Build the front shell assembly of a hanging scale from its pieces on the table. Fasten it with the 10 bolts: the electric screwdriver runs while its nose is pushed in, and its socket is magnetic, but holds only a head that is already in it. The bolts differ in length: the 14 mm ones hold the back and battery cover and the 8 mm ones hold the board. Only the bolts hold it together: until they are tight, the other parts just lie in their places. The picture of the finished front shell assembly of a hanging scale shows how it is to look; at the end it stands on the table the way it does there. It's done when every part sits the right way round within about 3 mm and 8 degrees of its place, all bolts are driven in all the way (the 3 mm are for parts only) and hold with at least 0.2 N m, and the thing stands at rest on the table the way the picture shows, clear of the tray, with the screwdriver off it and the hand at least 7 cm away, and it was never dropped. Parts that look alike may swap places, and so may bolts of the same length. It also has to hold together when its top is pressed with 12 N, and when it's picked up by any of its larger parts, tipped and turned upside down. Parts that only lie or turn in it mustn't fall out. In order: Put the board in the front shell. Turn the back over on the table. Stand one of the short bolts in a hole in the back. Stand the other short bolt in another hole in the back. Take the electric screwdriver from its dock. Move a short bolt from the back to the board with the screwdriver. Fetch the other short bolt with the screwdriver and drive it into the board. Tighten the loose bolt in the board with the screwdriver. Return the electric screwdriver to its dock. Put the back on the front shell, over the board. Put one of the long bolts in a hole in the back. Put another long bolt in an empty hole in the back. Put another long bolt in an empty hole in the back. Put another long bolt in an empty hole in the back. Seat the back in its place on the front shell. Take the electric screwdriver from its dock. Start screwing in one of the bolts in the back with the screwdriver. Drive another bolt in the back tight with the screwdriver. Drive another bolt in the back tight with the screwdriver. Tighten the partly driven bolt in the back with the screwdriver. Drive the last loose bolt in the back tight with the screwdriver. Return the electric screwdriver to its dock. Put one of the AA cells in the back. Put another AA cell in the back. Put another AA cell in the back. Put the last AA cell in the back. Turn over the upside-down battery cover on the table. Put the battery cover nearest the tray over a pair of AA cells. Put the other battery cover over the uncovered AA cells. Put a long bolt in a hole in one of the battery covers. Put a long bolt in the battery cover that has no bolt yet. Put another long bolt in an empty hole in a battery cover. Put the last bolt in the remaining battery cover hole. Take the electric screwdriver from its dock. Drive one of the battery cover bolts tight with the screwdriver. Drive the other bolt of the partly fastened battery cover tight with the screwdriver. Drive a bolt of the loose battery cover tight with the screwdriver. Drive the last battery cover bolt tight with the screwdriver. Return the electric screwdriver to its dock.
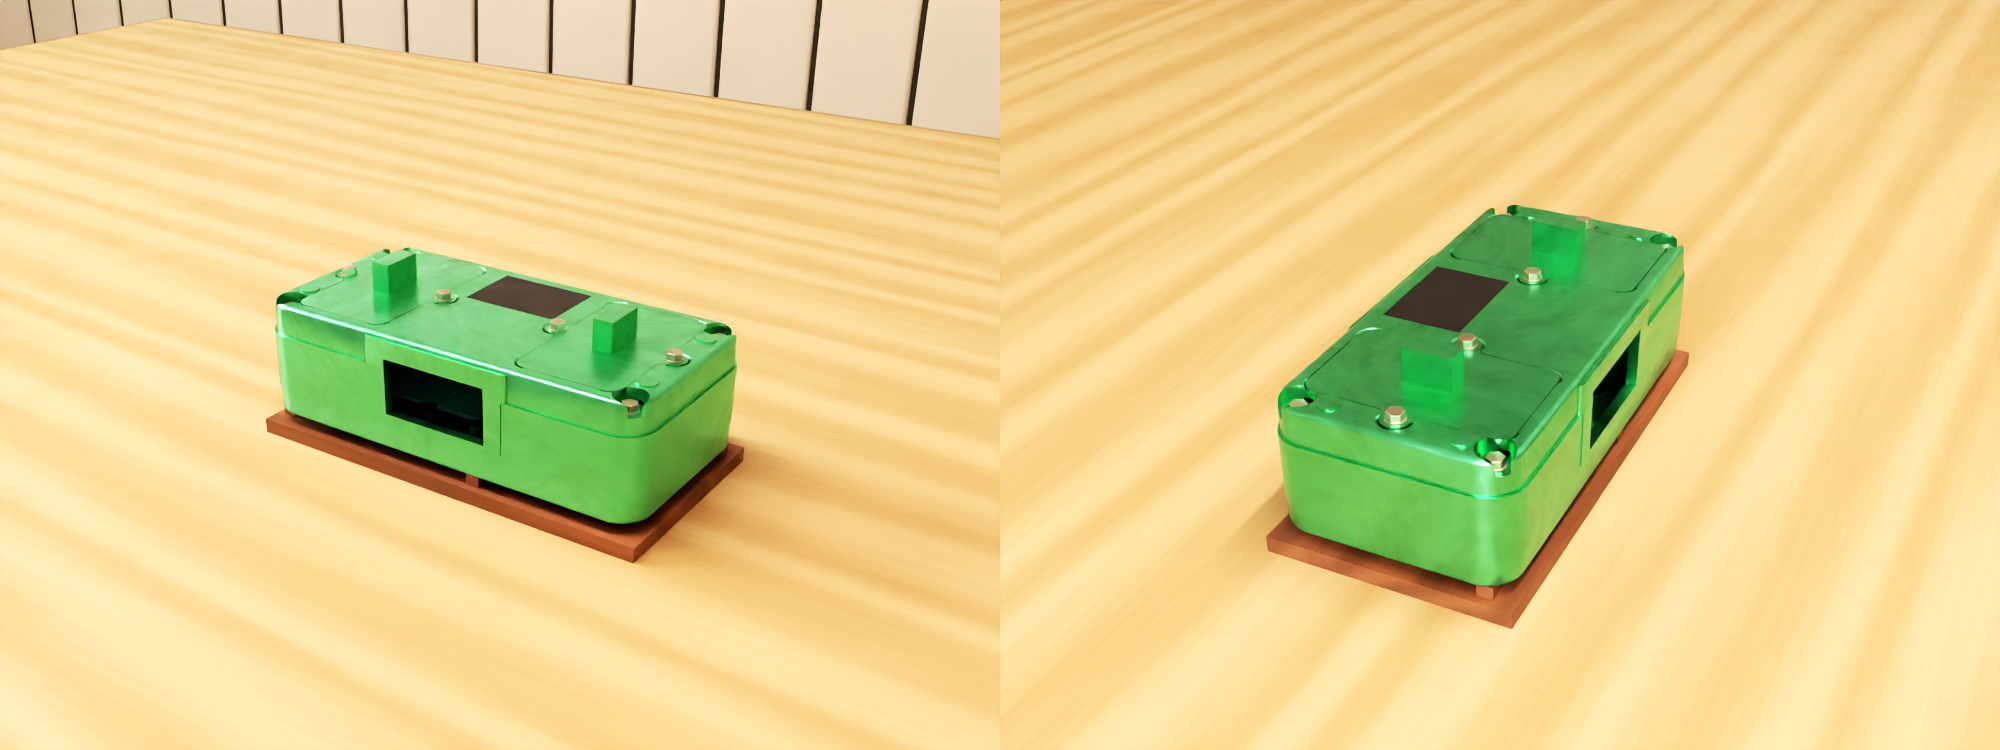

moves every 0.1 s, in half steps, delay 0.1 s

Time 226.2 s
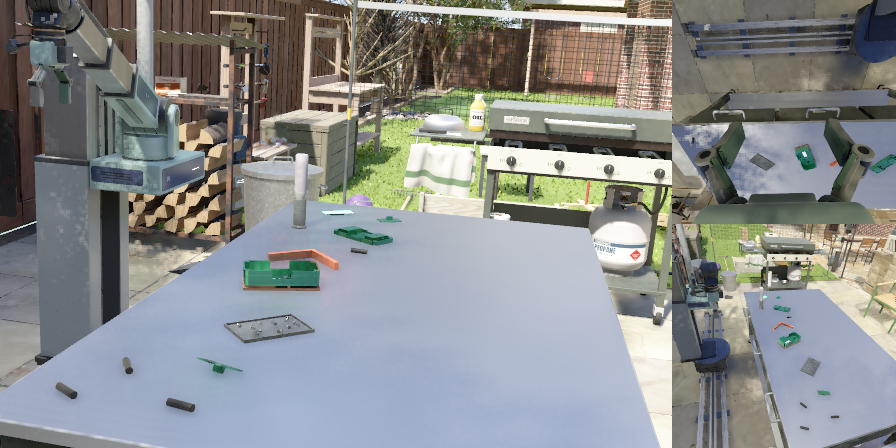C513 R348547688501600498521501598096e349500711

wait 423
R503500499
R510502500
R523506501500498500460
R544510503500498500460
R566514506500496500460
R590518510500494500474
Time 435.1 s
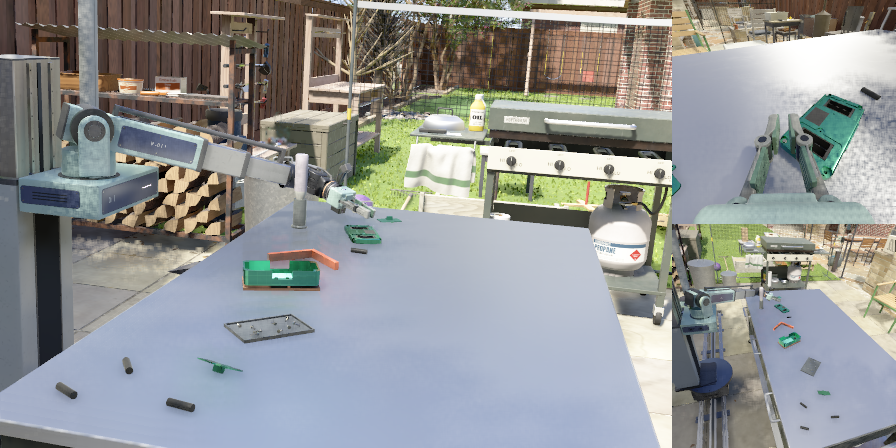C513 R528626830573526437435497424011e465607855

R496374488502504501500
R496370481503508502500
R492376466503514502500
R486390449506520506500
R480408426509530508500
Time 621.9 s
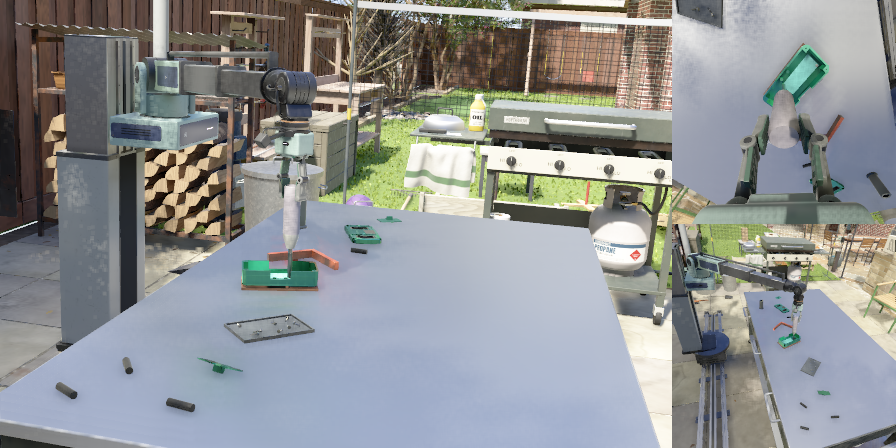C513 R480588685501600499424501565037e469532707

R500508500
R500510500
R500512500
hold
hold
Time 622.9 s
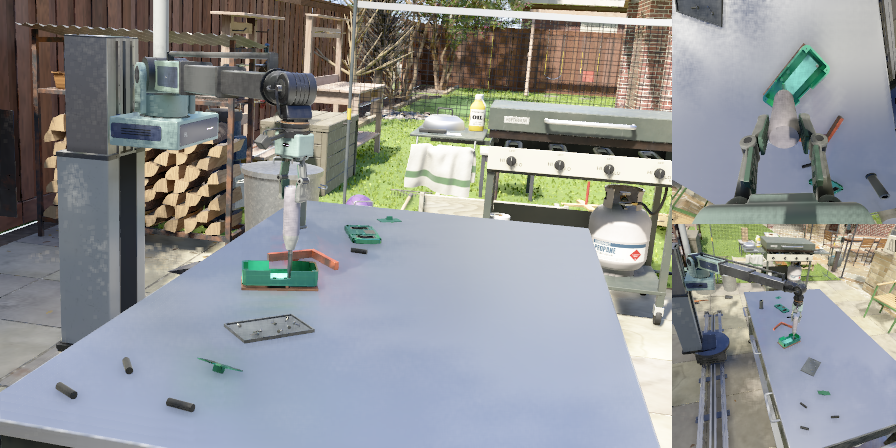C513 R480588685501600499424501565037e469532707

R500514500
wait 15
R501510498
R501506498
R496502502499500497500
R489500509496500492500
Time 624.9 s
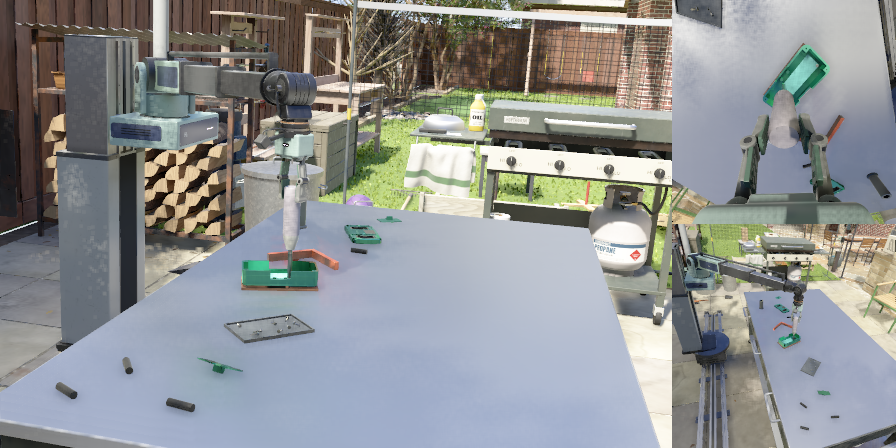C513 R480588685501600499424501565037e469532707

R476502518491500484500
R464506524486500478500
R455508530485500473500
R453512531483500472500
R454514529483500472500
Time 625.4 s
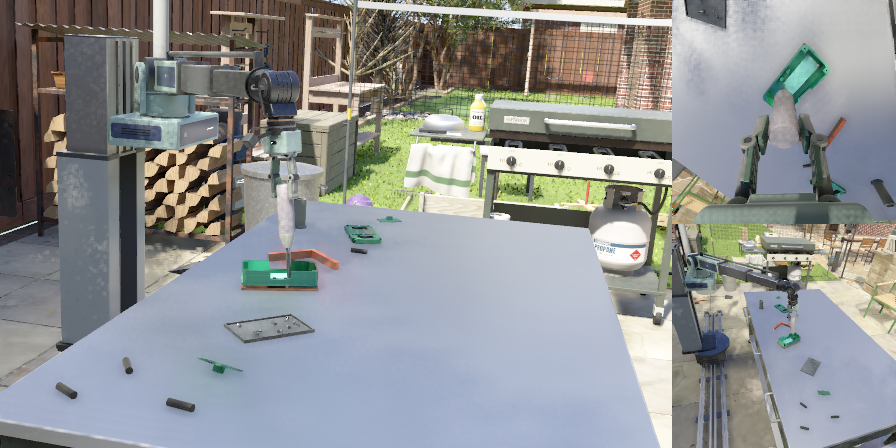C513 R475588689512599492425514565037e458532715

R458516527484500474500
R465514523487500479500
R477510516491500484500
R487504508
R498498503
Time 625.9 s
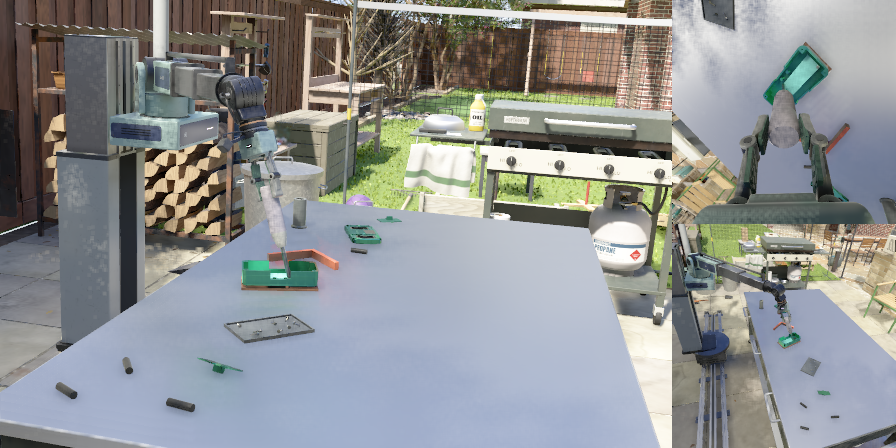C513 R466590694530594481429535562037e440537727

R507494497502500504500
R513488492506500509500
R519484489508500513500
R524480485510500514500
R528478483510500517500
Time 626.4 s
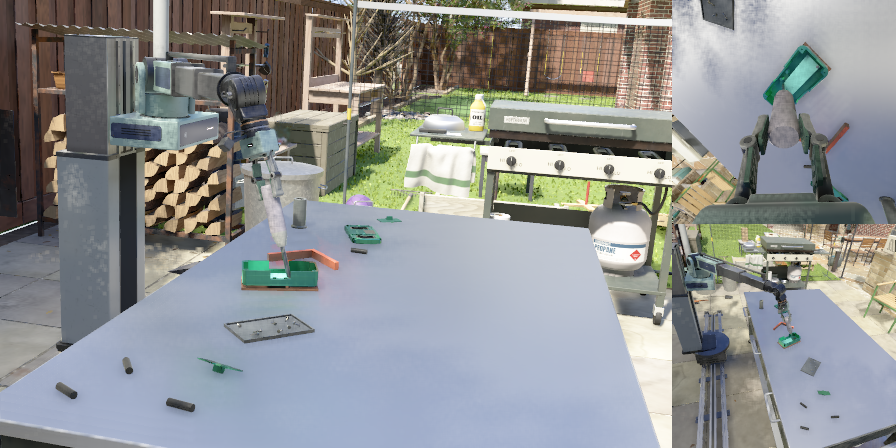C513 R467589693526595483428531563037e443536725

R532478478512500518500
R529480479510500517500
R521486487507500512500
hold
hold
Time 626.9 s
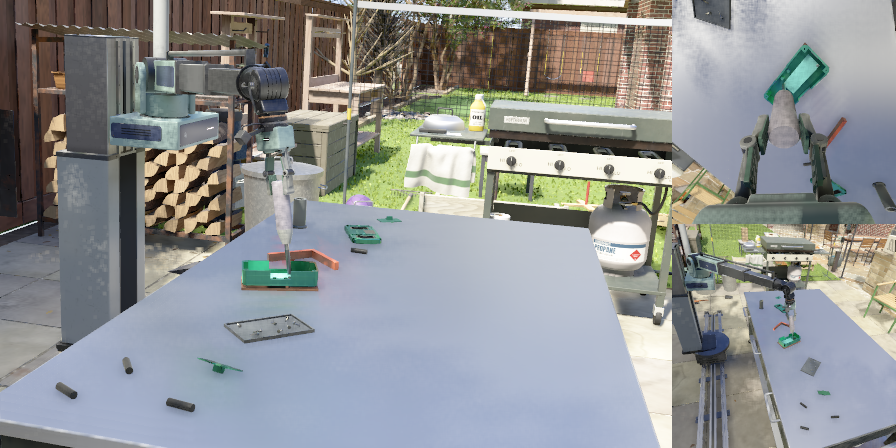C513 R473586689515598491425517564037e455531717

hold
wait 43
R500496500
R500490500
R501480498
R500462500
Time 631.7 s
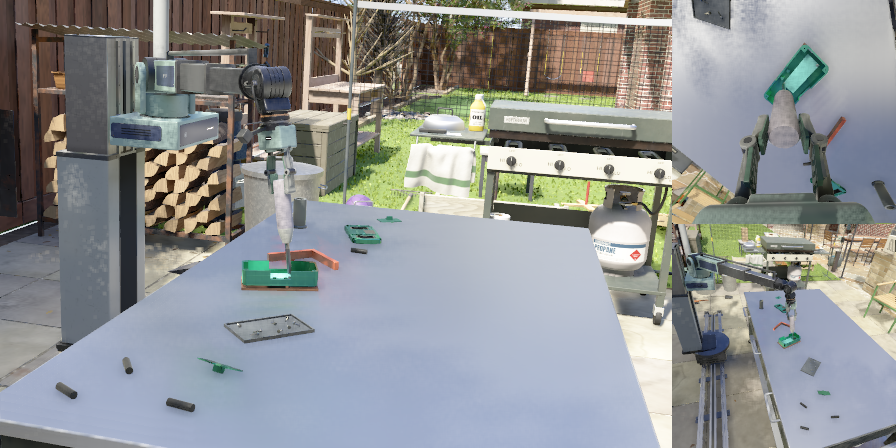C513 R474585689514599491425517564037e456530717

R499448502
R499444512
R500448524
R502456547502500501500
R502462572
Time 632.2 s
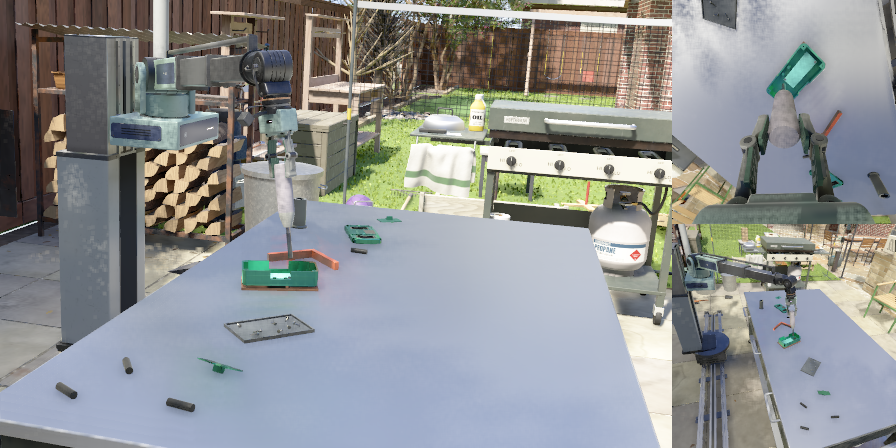C513 R474576691514599491425517564037e456522718

R503470599503500502500
R504474619
R505476631502500504500
R504478638502500504500
R505480639502500504500
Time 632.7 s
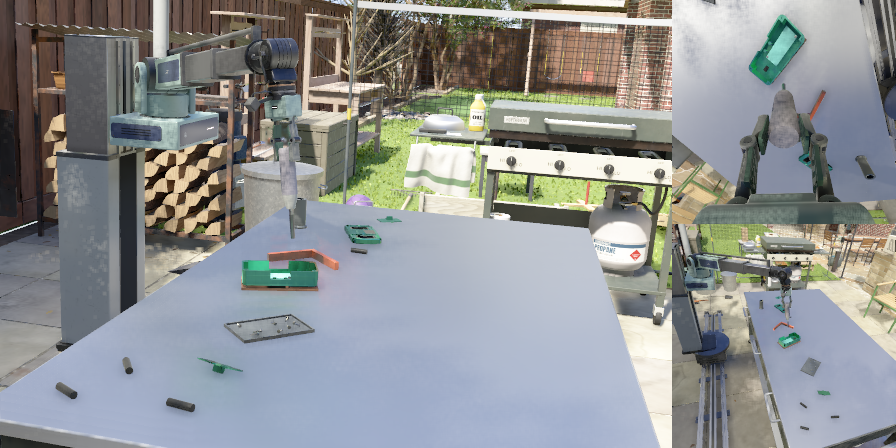C513 R474570713512599492425514565037e456517736

R505480639502500504500
R504480638502500504500
R504482638503500502500
R504484640503500502500
R505486639503500502500
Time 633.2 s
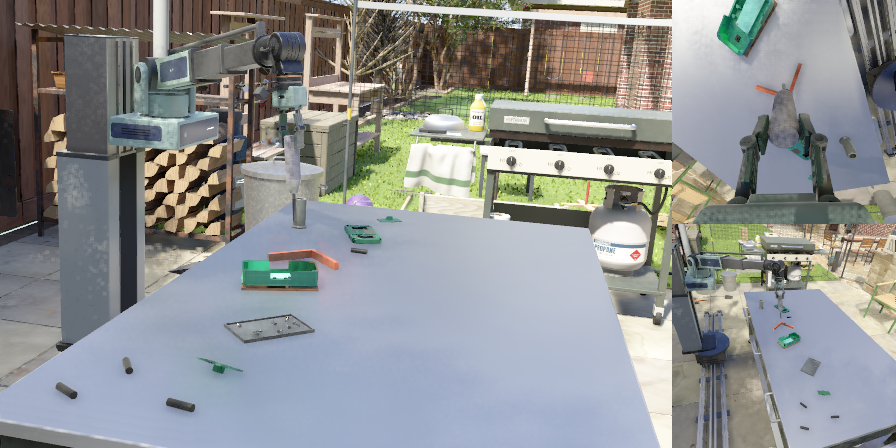C513 R475567743509599494425511565037e457514763

R505486639502500504500
R504484638502500504500
R502484639502500504500
R501484638503500502500
R502488639505500503500
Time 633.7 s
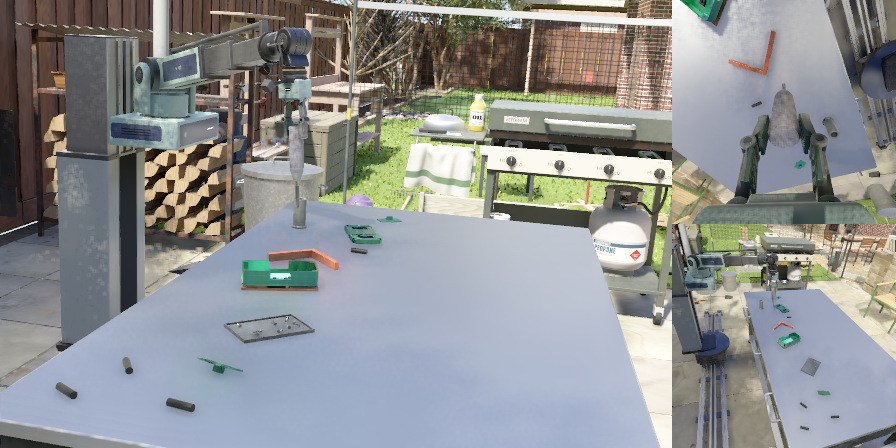C513 R476564772507600495424508565037e457512790

R504488638
R505490639502500504500
R505492639502500504500
R504494640
R504496638505500503500
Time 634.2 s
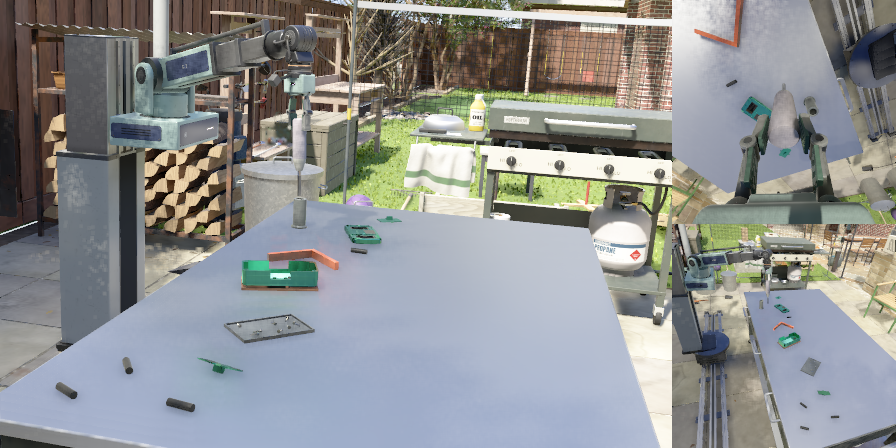C513 R476562801504600497424505565037e457511816

R505496629
R504500619503500502500
R506508598503500502500
R503516577
R502528550
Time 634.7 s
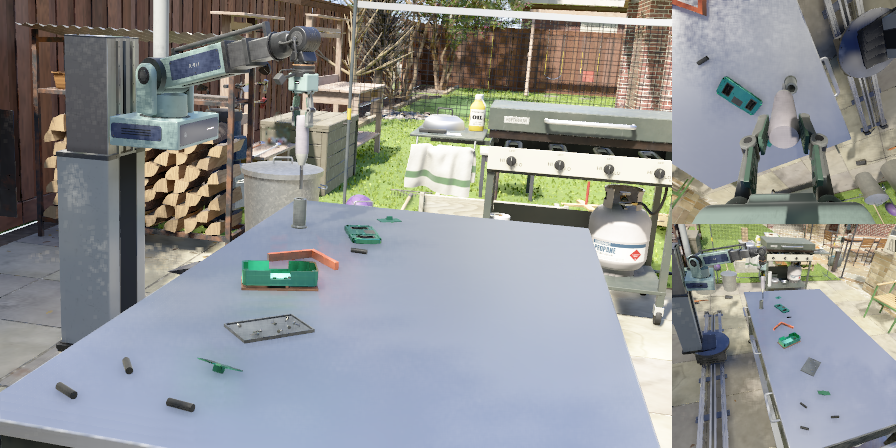C513 R477563826502600499424502565037e457512839

R500540529
R500552514
R499562504
R500566500
R500566500
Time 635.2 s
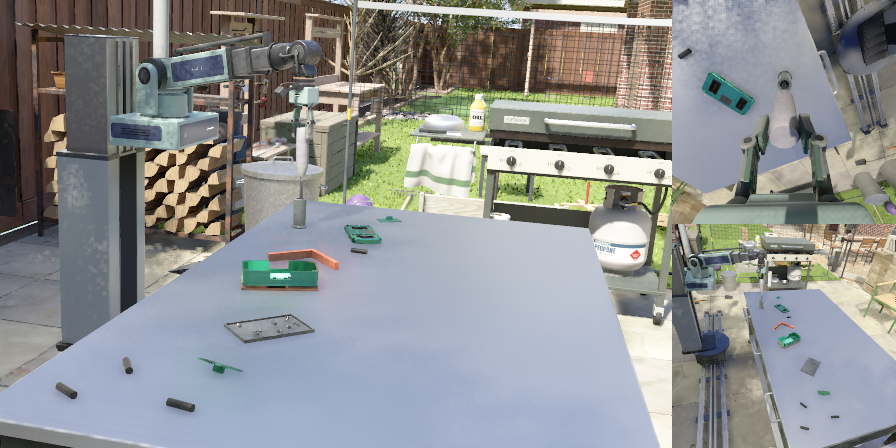C513 R477573831502600500424501565037e457519844

R500560500499500502500
R499554502
R498544499
R497532501
R500522500
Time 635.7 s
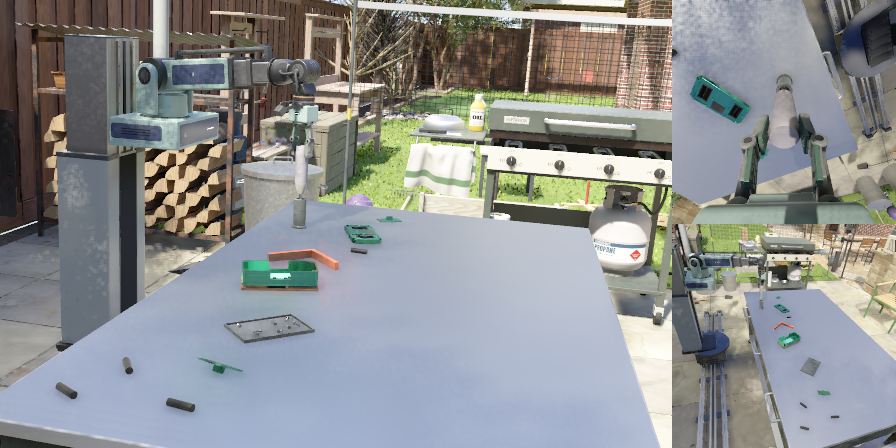C513 R477586831501600500424501565037e457530845

R500512500
hold
R500500500
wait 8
R500500500
R500502500
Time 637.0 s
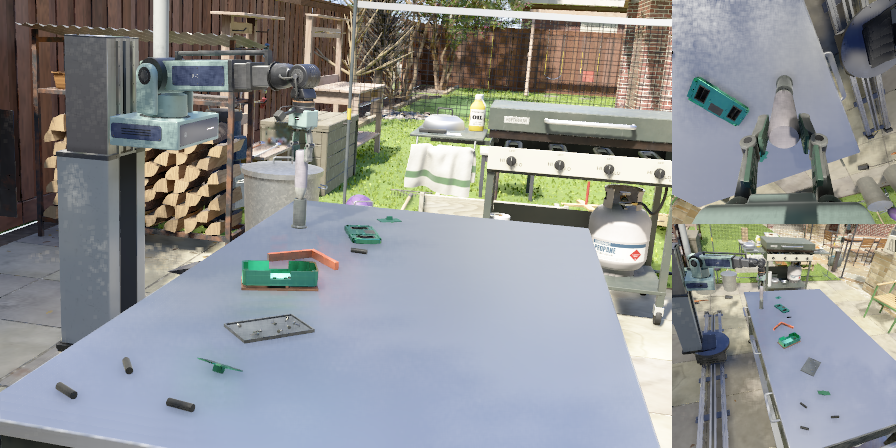C513 R477588831501600500424501565037e457533845

R500504500
R500504500
R500504500
R500504500
R500504500
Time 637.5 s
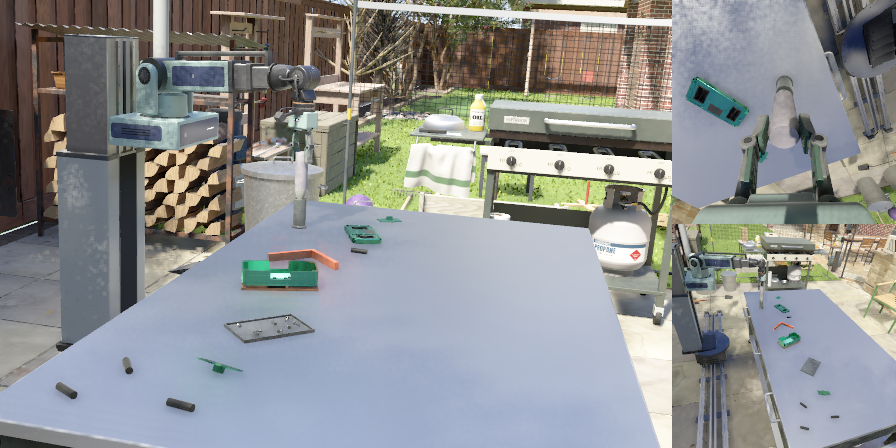C513 R477590831501600500424501565037e457534845

R500504500
R500504500
R500504500
R500504500
R500504500
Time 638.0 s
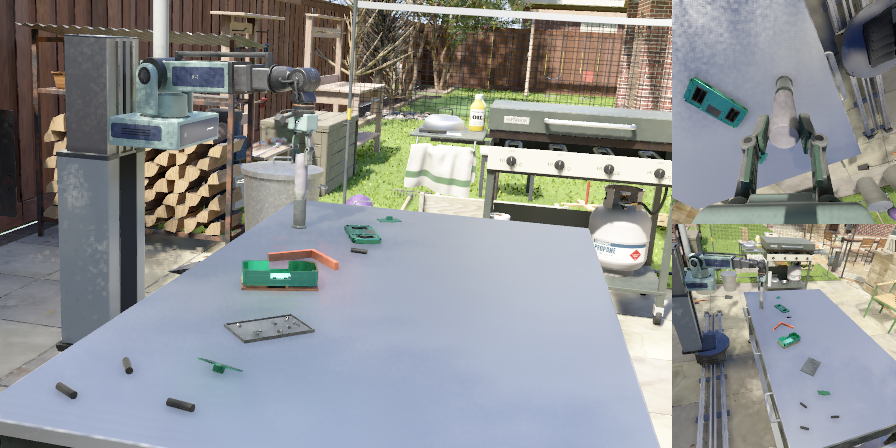C513 R477591832501600500424500565037e457535844

R500506500
R500498500
hold
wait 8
R501500498500500500519
hold
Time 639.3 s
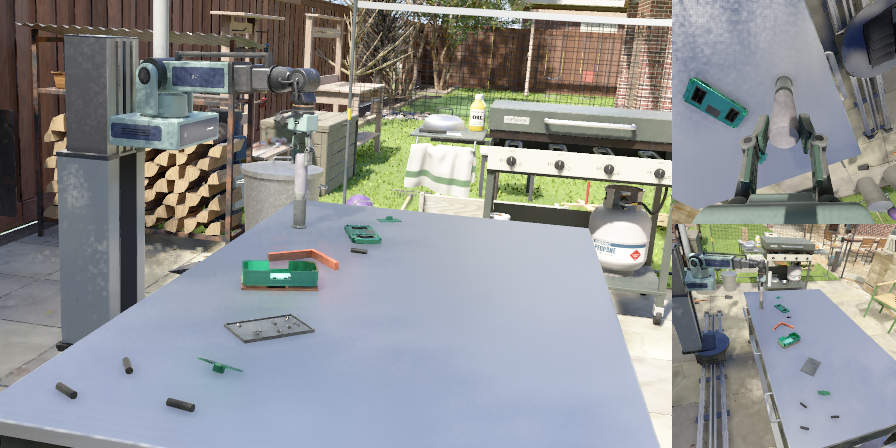C513 R477591832501600500424501565037e457535845

hold
hold
hold
hold
hold
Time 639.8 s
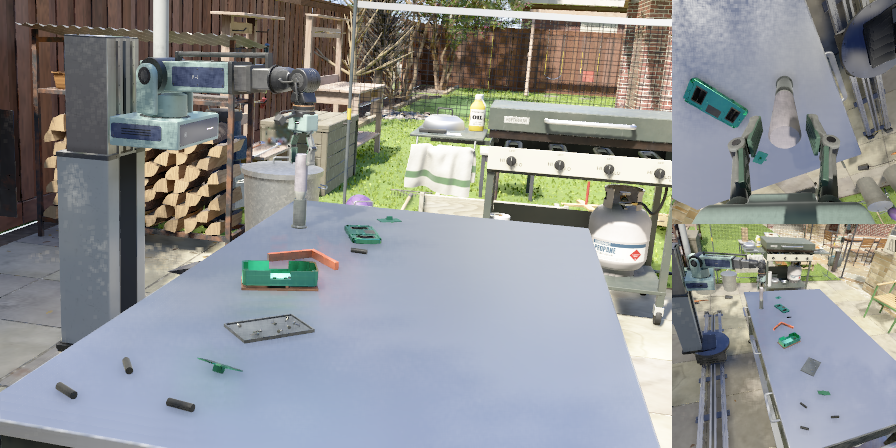C513 R477591831501600500424501565056e457535844

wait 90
R500496500
R500490500
R500478500
R500464500
R500452500
R500444500
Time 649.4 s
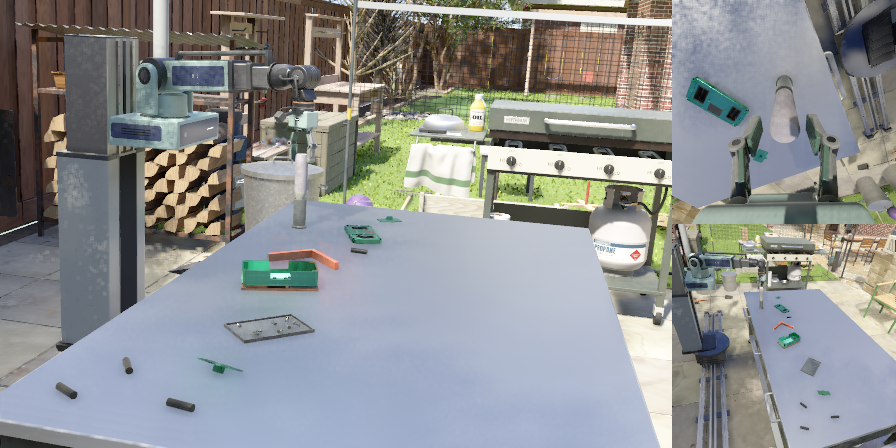C513 R477588831501600500424501565056e457533844

R499444502
R499454502
R500466500
R500480500
R500488500
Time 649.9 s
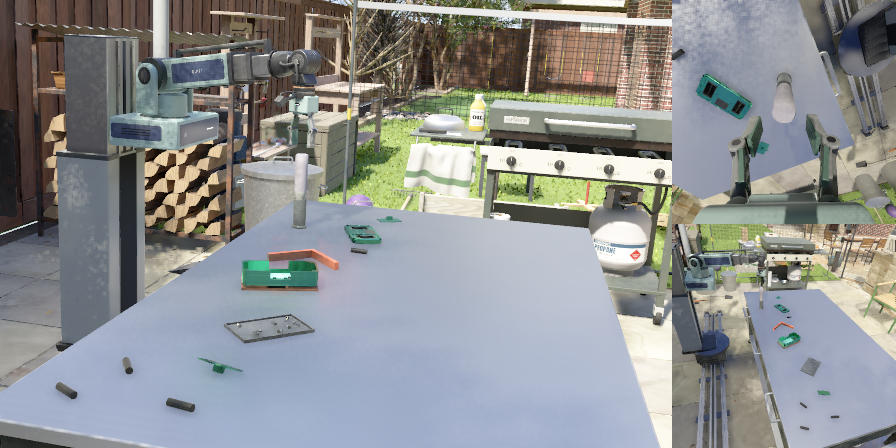C513 R477578832501600500424501565056e457524845

R500494500
hold
hold
hold
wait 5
B500498500
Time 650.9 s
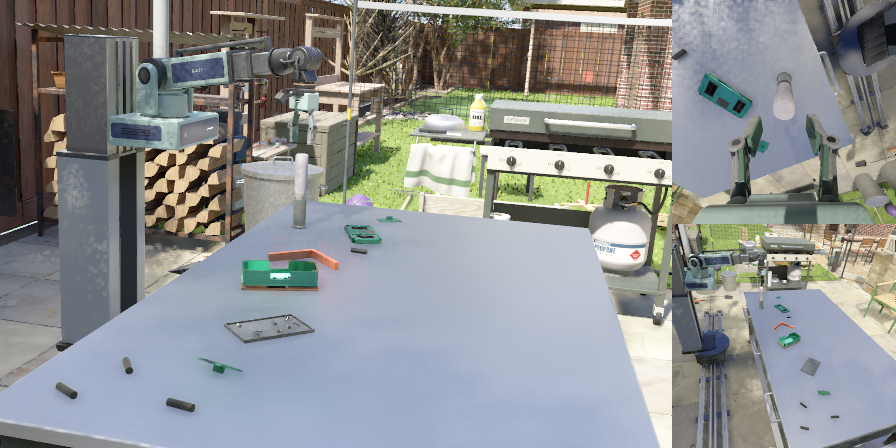C513 R477576832501600500424501565056e457523844

B500491500
B500482500
B500472500
B500462500
B500454501
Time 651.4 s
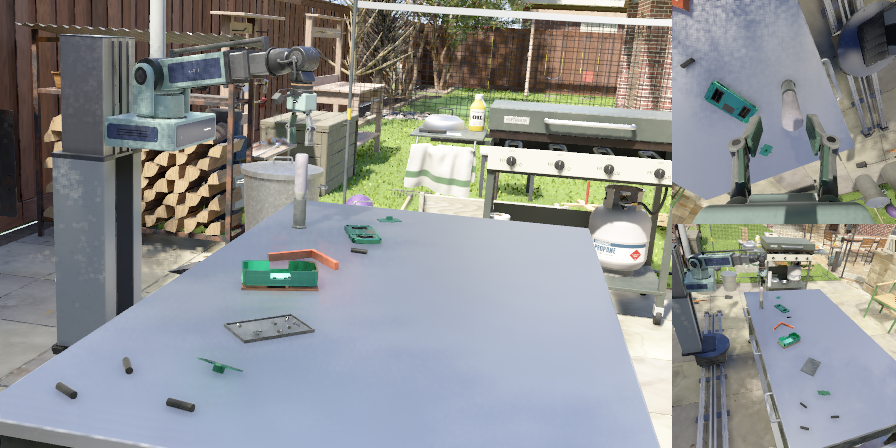C513 R476576823501600500424501565056e456523838

B499447501
B499441500
B500436500
B499432500
B499430501
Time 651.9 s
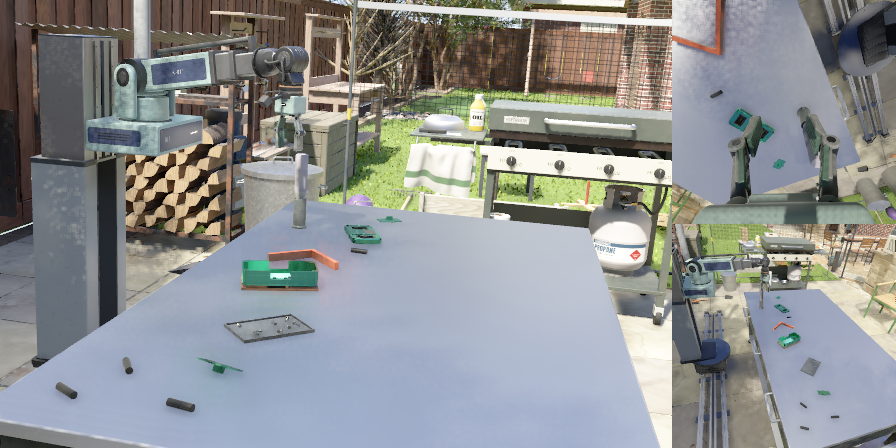C513 R469576793501600500424501565056e450523810

B500429501
B499430501
B499432500
B499436500
B499441500
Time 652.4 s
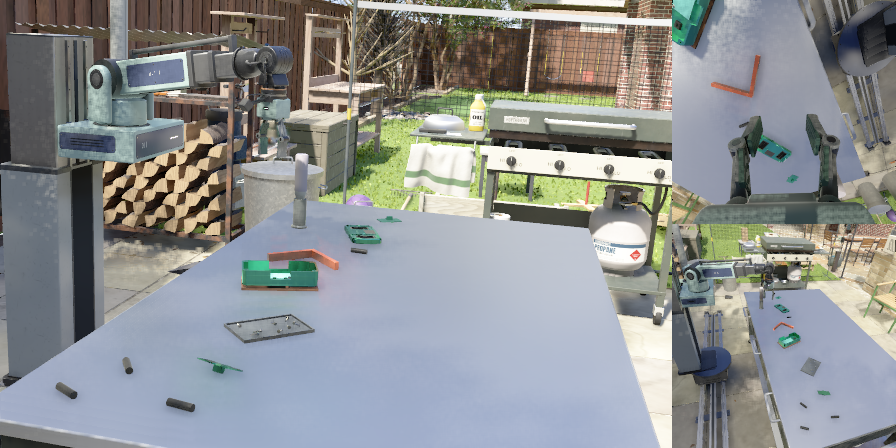C513 R461576757501600500424501565056e442523774

B499447500
B500453500
B500461501
B499470501
B499480500
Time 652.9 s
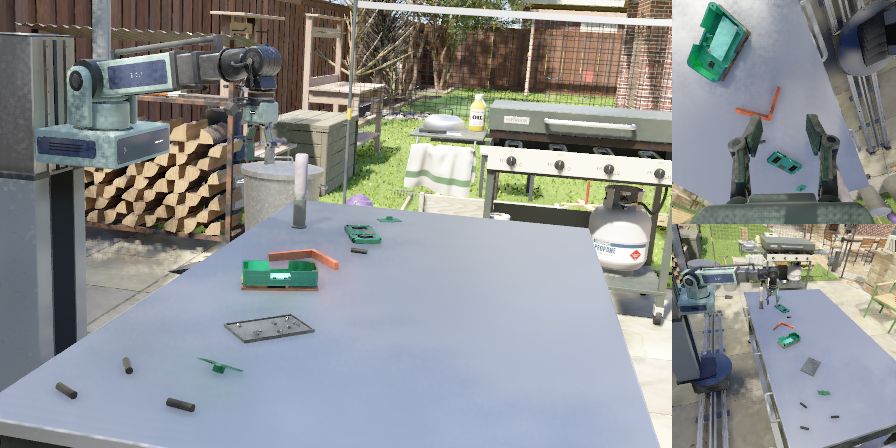C513 R456576733501600500424500565056e436523747

B500490500
hold
hold
hold
hold
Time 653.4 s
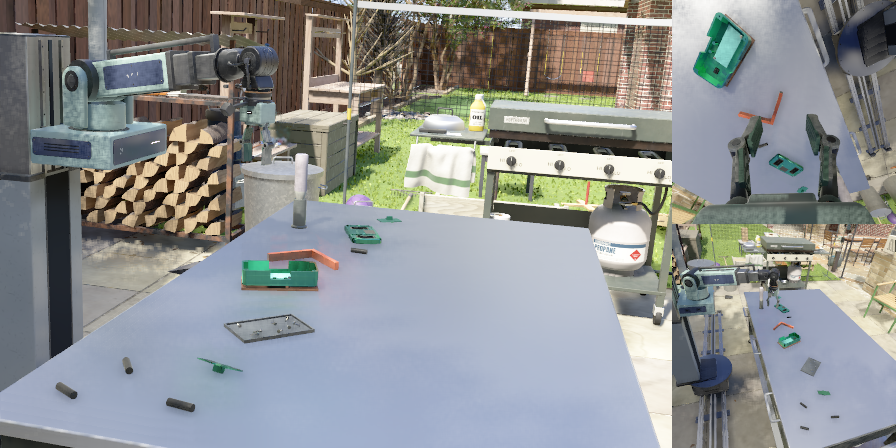C513 R455576729501600500424501565056e435523742

hold
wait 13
R502502504500502500500
R508506510500508500540
R518512520500516500500
R528520531500526500500
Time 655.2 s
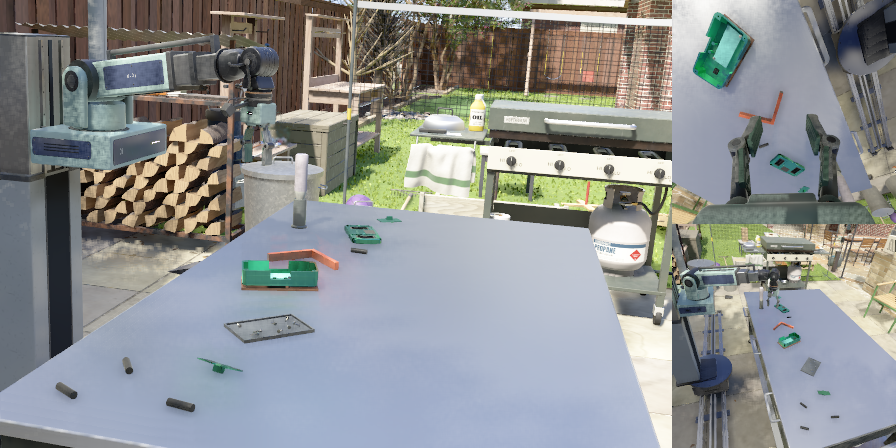C513 R456577730501600500426501567061e435523742

R541528547500538500500
R553536560500550500500
R564544572500562500500
R572548580500568500500
R575550585501572498500
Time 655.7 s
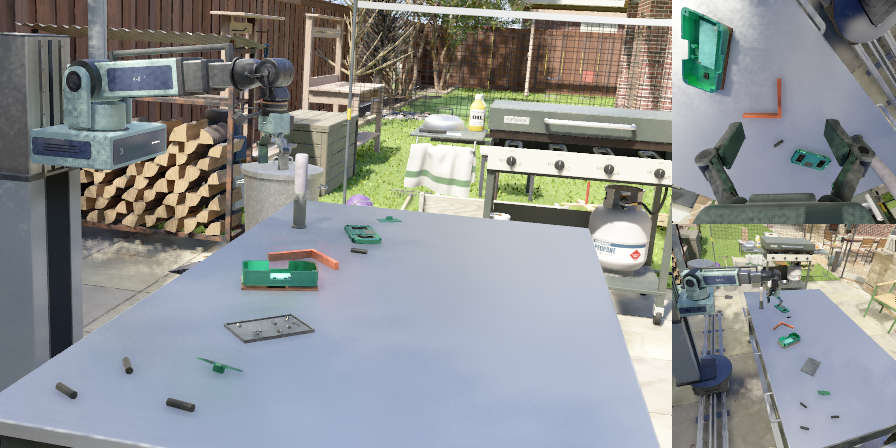C513 R466584741501600500451500587096e443528750

R576552588501572498500
R578554589501574498500
R578556589500574500500
R579556587500574500500
R579556587500572500500
